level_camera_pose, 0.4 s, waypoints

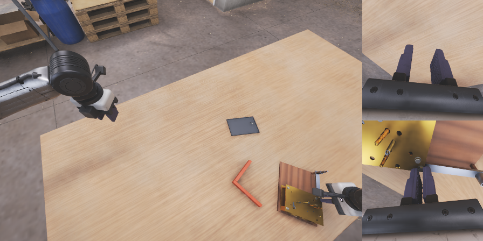R 557 617 -9, 5 100 0, -1 0 100, 6. L -240 400 235, -1 100 0, 99 1 -16, 32. Base. Head 2 62. Camera 674, 0 88 47, 100 0 0
R639654248505600500499500600006 L440600309499600500599501484032 B500500500 E500500

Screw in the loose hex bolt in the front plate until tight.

R638654245503600497571500571012 E499500
